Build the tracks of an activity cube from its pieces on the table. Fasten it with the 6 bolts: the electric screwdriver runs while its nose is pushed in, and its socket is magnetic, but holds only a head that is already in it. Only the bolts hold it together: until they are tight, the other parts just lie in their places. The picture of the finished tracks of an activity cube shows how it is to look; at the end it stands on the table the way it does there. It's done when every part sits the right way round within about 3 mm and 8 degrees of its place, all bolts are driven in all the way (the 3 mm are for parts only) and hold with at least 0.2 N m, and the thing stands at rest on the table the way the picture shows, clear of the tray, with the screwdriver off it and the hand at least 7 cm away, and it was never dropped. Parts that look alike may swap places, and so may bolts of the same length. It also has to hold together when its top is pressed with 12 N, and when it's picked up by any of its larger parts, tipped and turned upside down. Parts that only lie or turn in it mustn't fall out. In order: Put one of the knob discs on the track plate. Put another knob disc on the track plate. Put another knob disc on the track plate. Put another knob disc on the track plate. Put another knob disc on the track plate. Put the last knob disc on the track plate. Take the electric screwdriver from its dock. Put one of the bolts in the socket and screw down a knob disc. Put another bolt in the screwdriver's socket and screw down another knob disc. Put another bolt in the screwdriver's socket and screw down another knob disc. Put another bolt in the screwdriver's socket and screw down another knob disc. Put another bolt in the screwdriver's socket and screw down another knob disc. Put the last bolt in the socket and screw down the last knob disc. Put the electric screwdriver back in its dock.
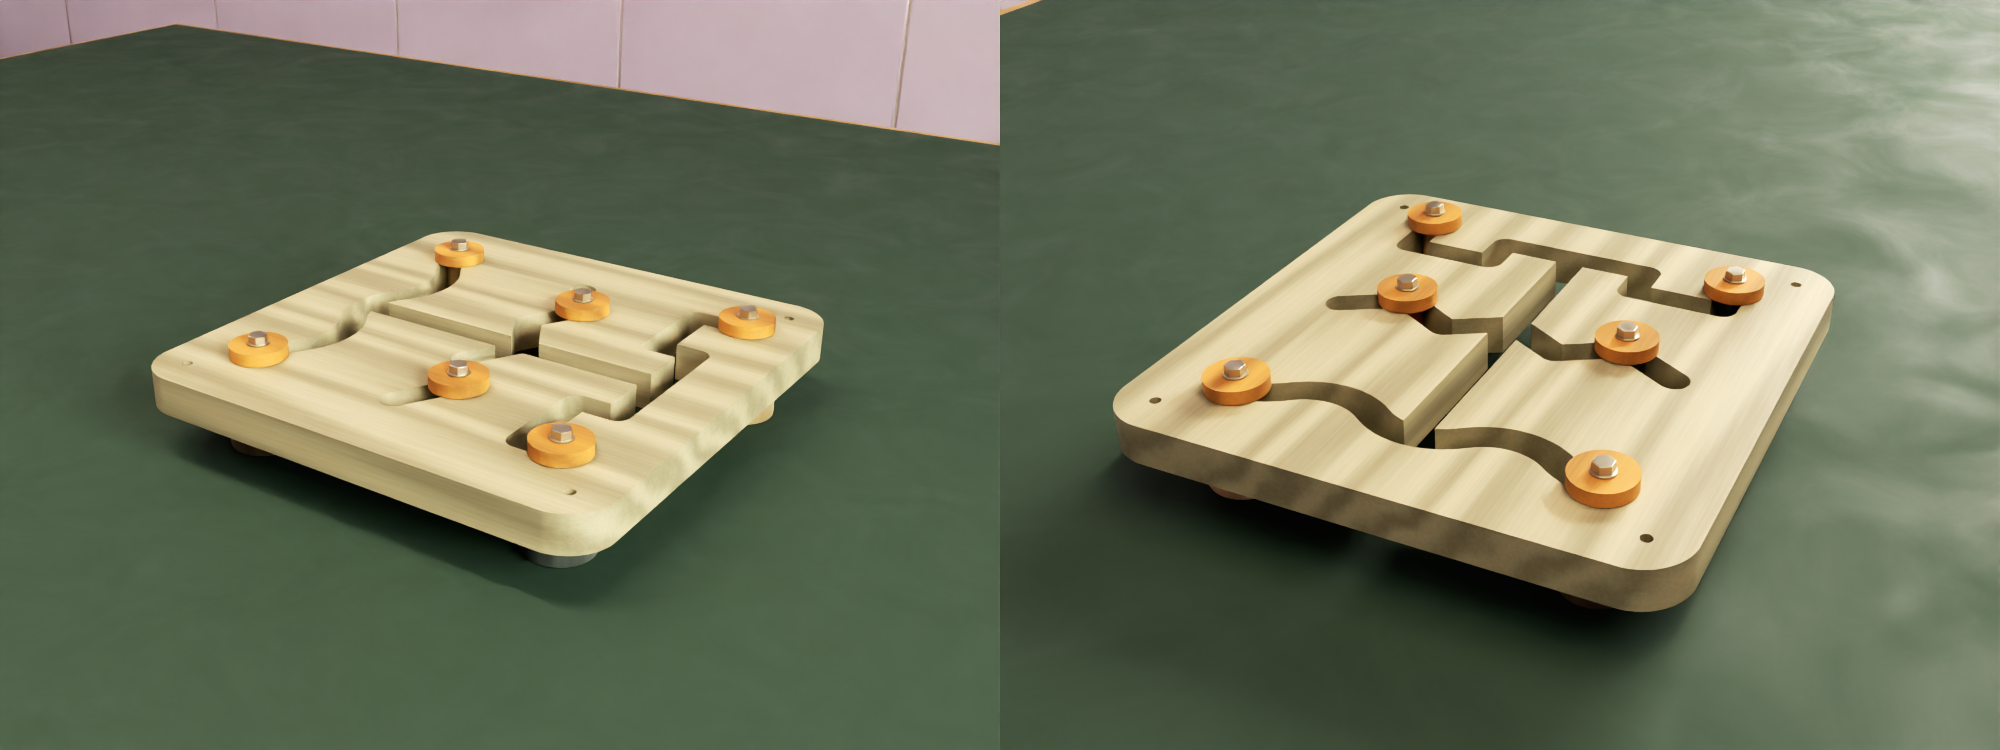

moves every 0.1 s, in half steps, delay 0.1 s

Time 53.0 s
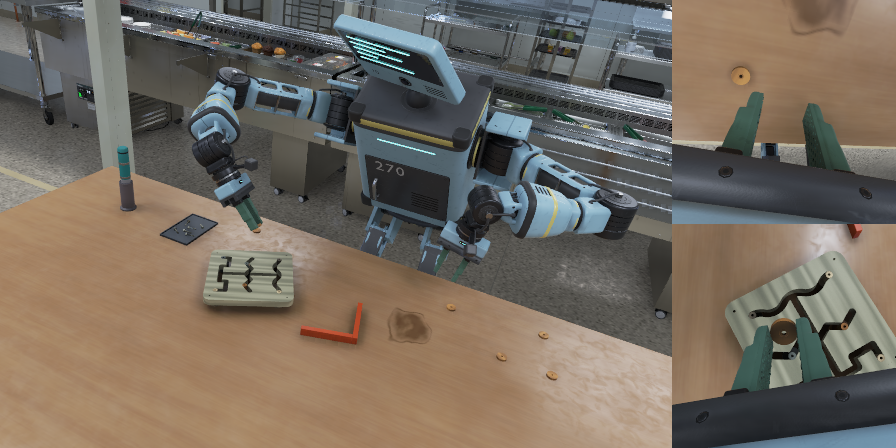C530 R463677540547585478480486403023e438611625 L591690521488599505410486542038e675633523

R417560510527490566500e517494452 L524570493491500480500e484526493
R436564510523492554500e512512456 L511558497496500490500
R460562509516496538500 L506538500
R482548502507498521500 L501516501
R497538500
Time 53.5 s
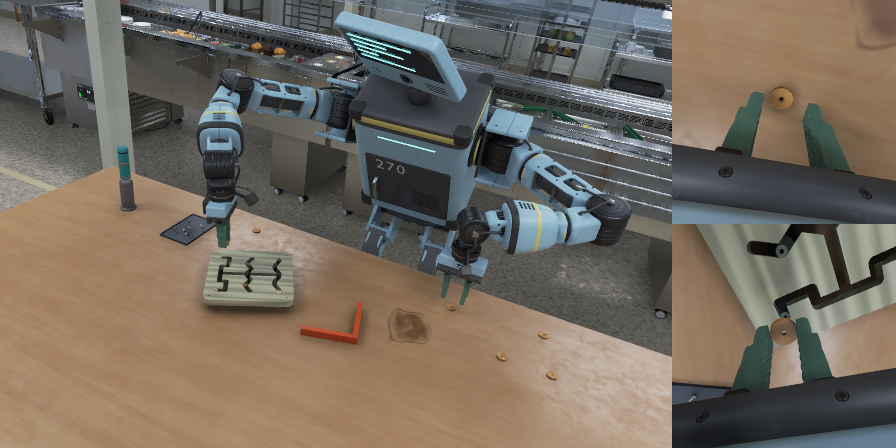C530 R445693543503600499490500400023e441613615 L596704520500600500410500543038e672637522

R503516497 L500500500
hold
hold
hold
hold
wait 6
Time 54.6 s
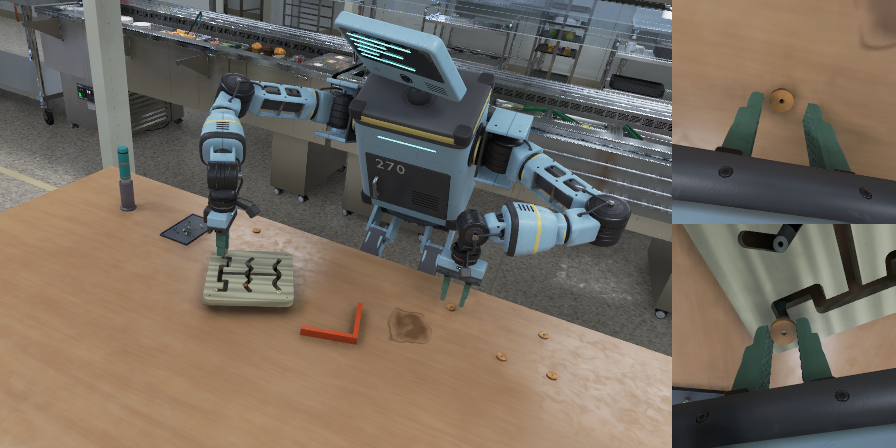C530 R446696542501600499490500400023e441614614 L596704520500600500410500543038e672637522

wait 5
R500504500 L500508500
R501512499 L500520503
R501514496 L501526504
R500510497 L503526503
R500508500 L503518500
R500508500 L501508501
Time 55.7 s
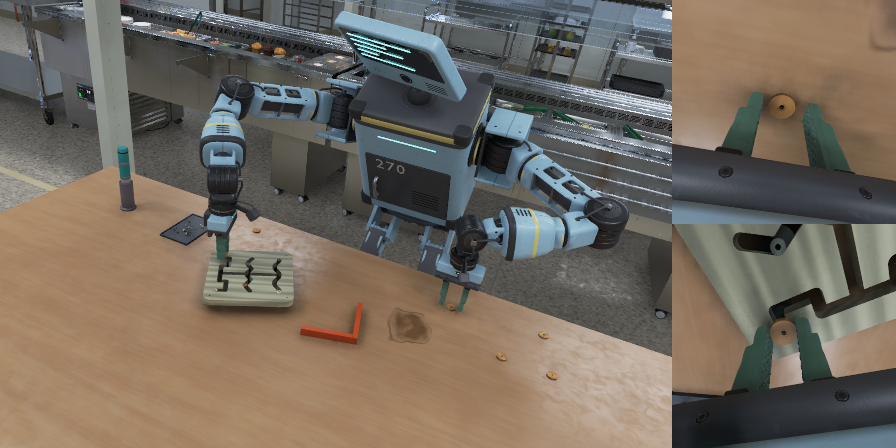C530 R446699542501600500490500400023e441616613 L596710521500600500410500543038e672639522

R500508500
R500506500 L500500500
R500504500
R500502500500500500515 L500500500500500500477
hold
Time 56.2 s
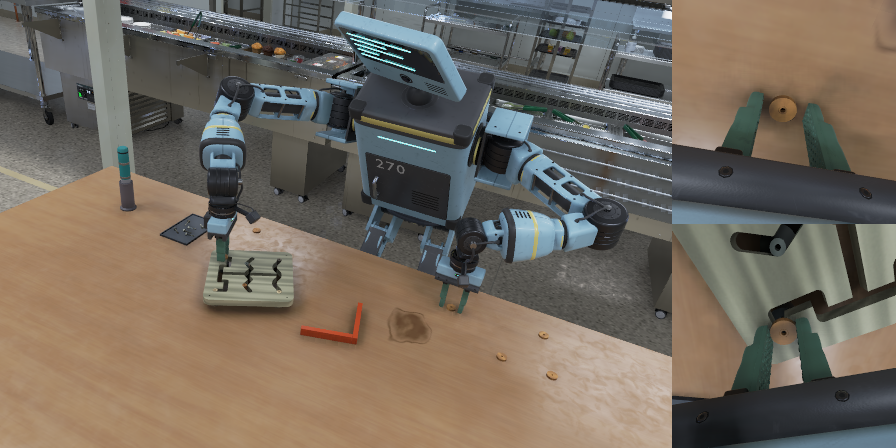C530 R446700542501600499490500400023e441616613 L596710521500600500410500543038e672639522

hold
hold
hold
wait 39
R501496501 L501496499
R501486501 L501488499
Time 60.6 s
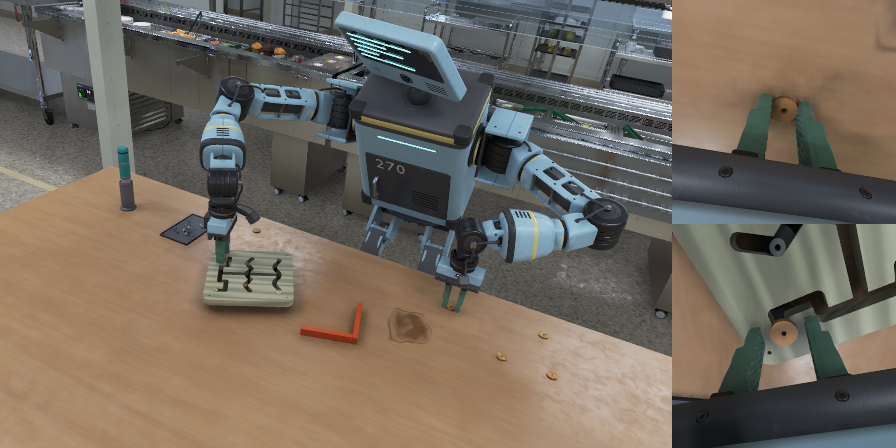C530 R446700542501600500490500400038e441616613 L596710521500600500410500543023e672639523

R501474510 L501472499
R507464532 L504450499
R516464558 L504432496
R522476580e475498579 L501418493
R525492592 L496408487
